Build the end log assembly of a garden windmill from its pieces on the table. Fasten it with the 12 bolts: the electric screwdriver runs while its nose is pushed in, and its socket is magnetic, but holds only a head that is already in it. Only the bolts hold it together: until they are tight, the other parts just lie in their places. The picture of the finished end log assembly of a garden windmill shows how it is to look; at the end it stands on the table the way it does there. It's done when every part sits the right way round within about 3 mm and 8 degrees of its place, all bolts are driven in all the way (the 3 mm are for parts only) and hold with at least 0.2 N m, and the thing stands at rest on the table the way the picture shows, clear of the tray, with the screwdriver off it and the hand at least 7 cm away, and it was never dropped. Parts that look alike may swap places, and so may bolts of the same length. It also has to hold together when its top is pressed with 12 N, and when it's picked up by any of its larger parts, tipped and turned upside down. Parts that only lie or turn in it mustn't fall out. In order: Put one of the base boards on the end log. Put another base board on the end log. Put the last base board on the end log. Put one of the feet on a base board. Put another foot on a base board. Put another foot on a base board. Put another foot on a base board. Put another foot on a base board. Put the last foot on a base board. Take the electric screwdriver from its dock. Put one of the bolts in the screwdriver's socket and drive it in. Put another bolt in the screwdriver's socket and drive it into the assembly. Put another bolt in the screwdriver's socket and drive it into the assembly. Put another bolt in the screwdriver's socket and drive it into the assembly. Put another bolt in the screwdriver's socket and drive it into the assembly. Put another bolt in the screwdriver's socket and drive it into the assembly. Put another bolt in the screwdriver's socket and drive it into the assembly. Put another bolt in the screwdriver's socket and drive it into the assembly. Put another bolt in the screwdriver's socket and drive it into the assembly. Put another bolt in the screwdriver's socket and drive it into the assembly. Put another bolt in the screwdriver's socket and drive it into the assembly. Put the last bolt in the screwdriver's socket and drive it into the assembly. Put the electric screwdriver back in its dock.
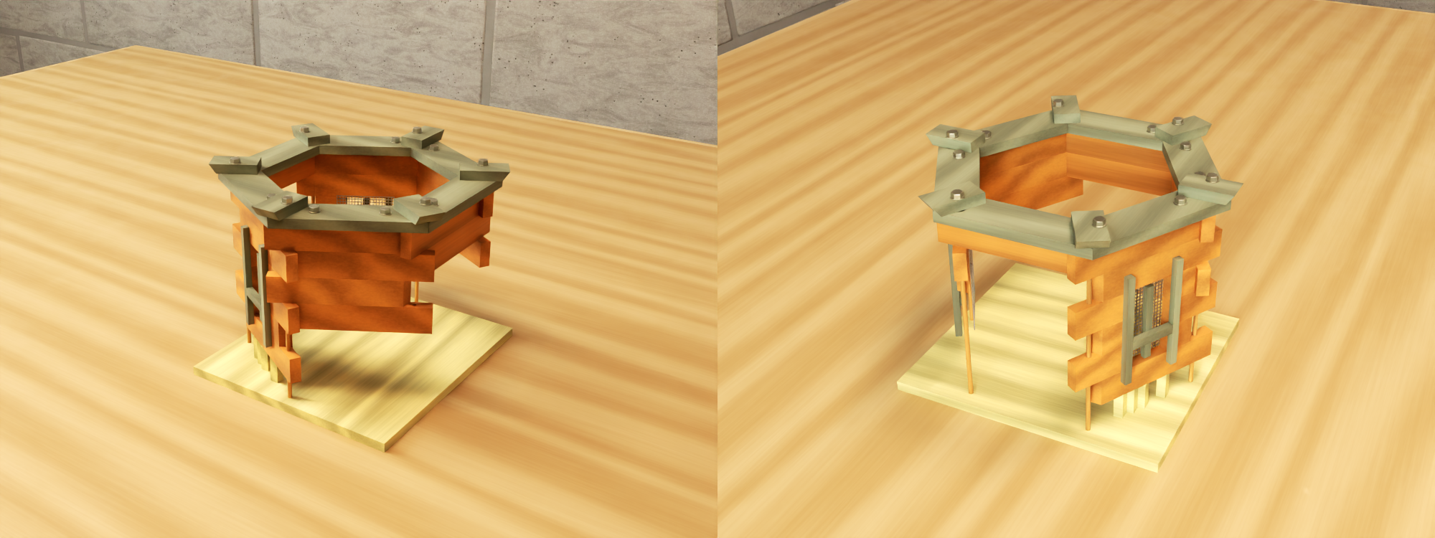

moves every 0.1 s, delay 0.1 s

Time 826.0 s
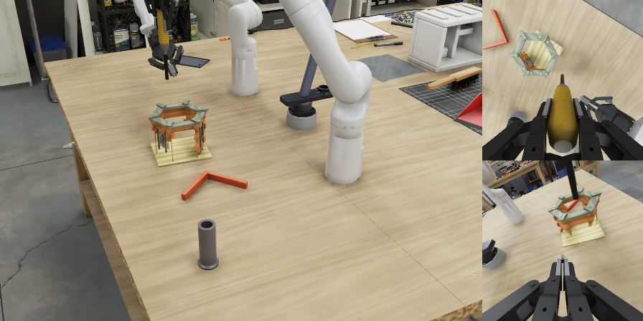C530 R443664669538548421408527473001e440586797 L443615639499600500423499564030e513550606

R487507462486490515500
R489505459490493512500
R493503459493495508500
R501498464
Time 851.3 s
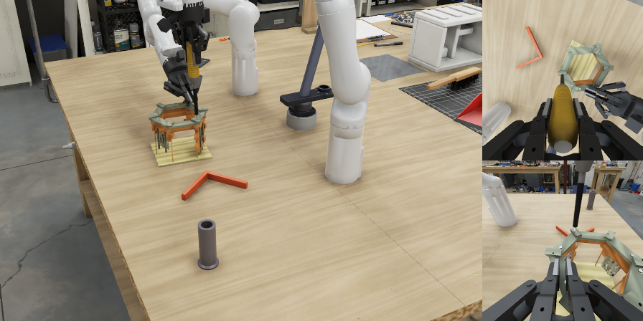C530 R462668625540541418410500456008e407604759 L467626600501600500434501575030e542533585

hold
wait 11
L500500500
L500502500
L500503500
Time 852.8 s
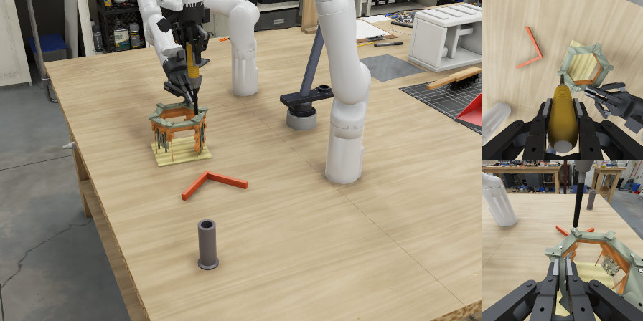C530 R462668625540541418410500456008e407604759 L467626600501600500434501575030e542533585

L500502500
hold
L501500500500500501500
L502500500
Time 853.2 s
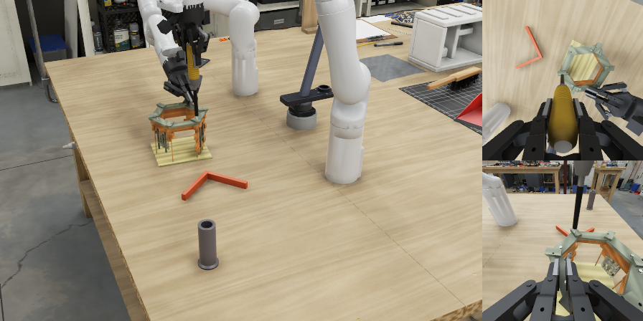C530 R462668625540541418410500456008e407604759 L467627600501600500434501575030e541533585

hold
hold
L500501500
L500503500
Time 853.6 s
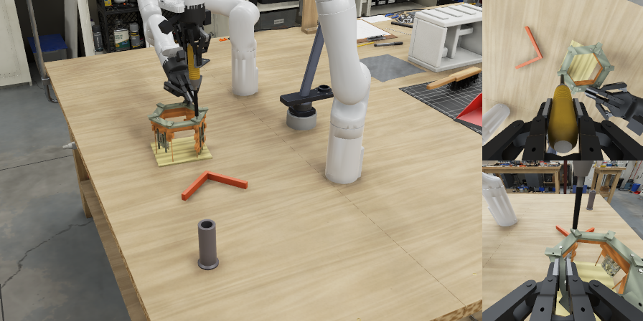C530 R462668625540541418410500456008e407604759 L467628600500600500434500575030e543532585

L500503500
L500502500
hold
hold
hold
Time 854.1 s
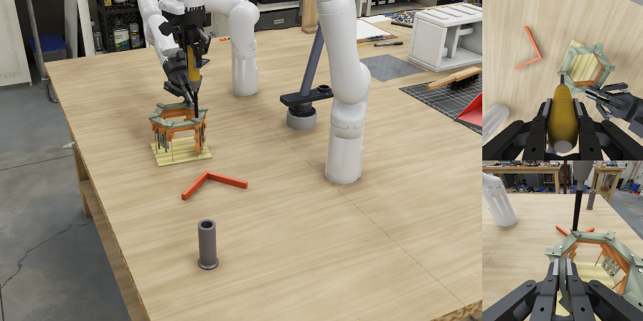C530 R462668625540541418410500456008e407604759 L467629600500600500434500575030e542533585

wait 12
L500502500
R500501500 L500503500
R500502500 L500505500
R500503500 L500506500
L500506500
R500501499 L500506500
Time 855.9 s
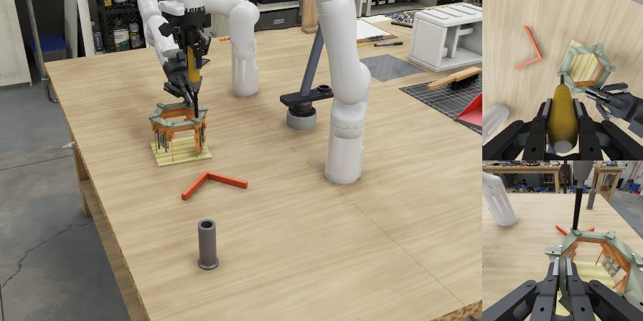C530 R462669625540541418410500456008e406605759 L467629600500600500434500575030e542533585

hold
hold
hold
L500505499
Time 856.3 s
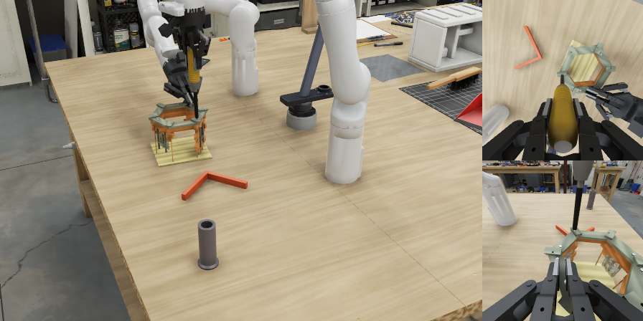C530 R462669625541541418410500456008e406605759 L467630600500600500434500575030e542533585

hold
hold
L501505500
hold
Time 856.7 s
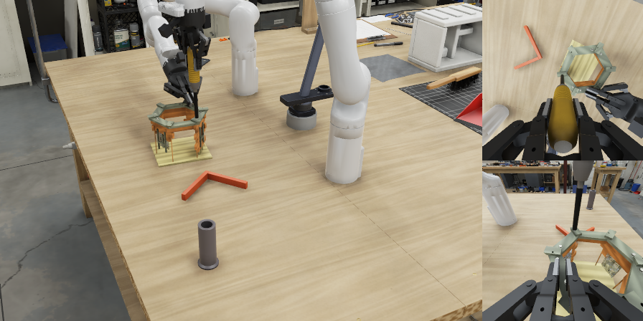C530 R462669625540541418410500456008e406605759 L467630600500600500434500575030e542533585

L501505500e501500504
hold
L500506500
hold
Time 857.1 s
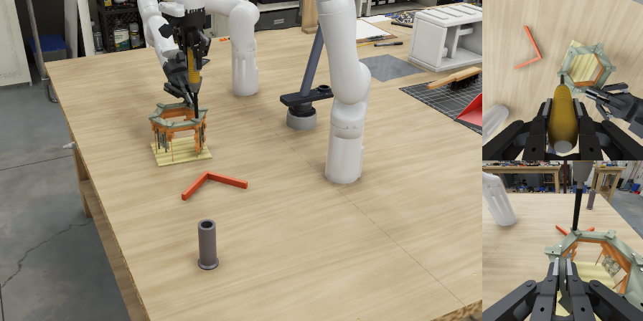C530 R462669625540541418410500456008e406605759 L467630600500600500434500575030e542533586

L501506500
hold
hold
hold
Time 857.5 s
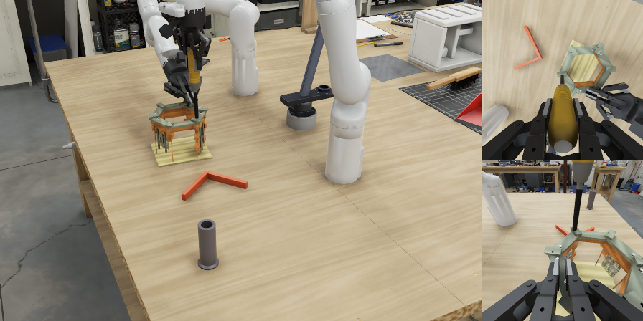C530 R462669625540541418410500456008e406605759 L467630600500600500434500575030e542533586

hold
hold
hold
hold
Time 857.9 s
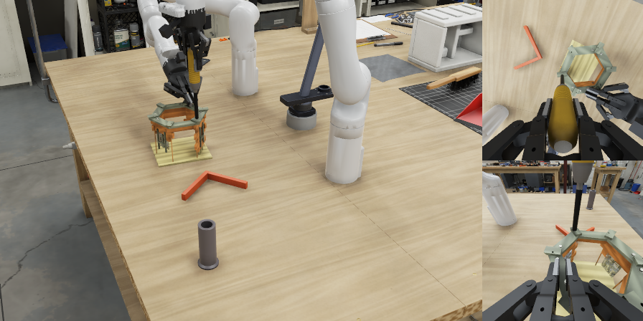C530 R462669625540541418410500456008e406605759 L467630600500600500434500575030e542533586

L500506500
hold
hold
L501506500
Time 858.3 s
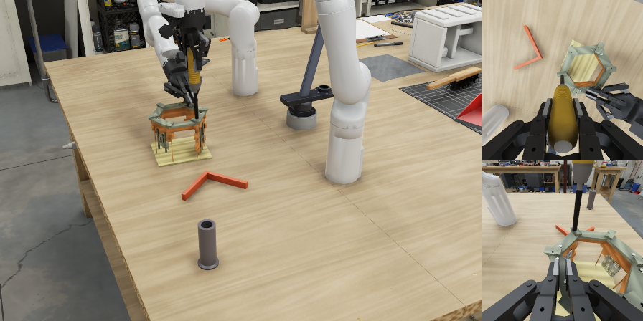C530 R462669625540541418410500456008e406605759 L467631601500600500434500575030e542533586

hold
hold
hold
hold
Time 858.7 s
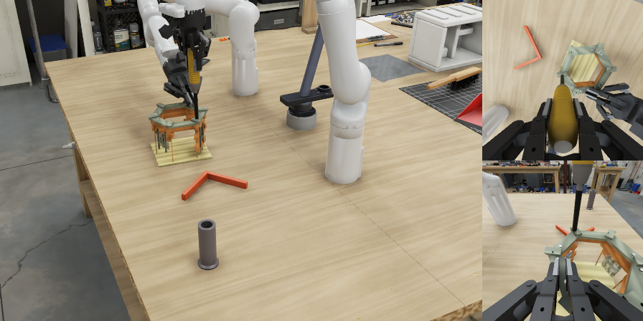C530 R462669625540541418410500456008e406605759 L467631601500600500434500575030e542533586

hold
hold
hold
hold
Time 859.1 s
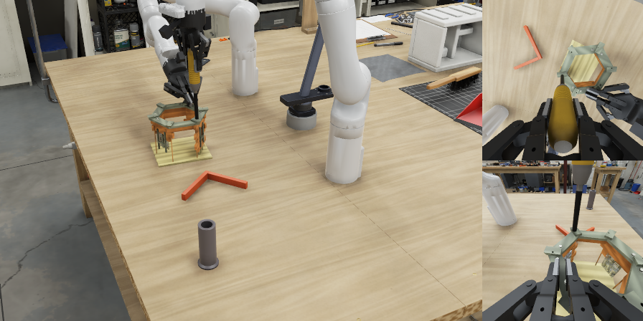C530 R462669625540541418410500456008e406605759 L467631601500600500434500575030e542533586

hold
hold
hold
hold
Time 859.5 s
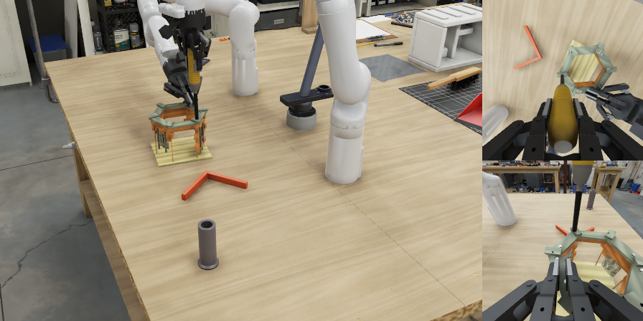C530 R462669625540541418410500456008e406605759 L467631601500600500433500574030e542533586

hold
hold
hold
hold
